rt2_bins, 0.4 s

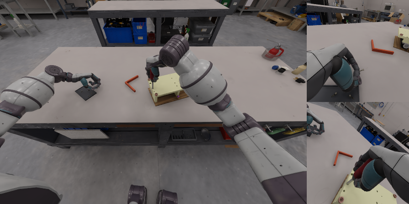R 689 81 193, 6 6 -100, 84 54 8, 23, tips 16 35 153, 35 77 155, 9 80 154. L 700 504 30, -17 -59 -79, -96 29 -1, 0, tips 24 -49 133, 28 -64 135, 9 -55 82. Base. Head 8 54. Camera 215 10 598, 58 8 -81, 14 -99 0

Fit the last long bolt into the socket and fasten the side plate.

0 128 128 128 128 128 128 238 130 129 128 128 128 128 128 128 129 129 115 126 107 139 178 255 128 128 128 128 128 128 128 128 128 128 128 128 128 128
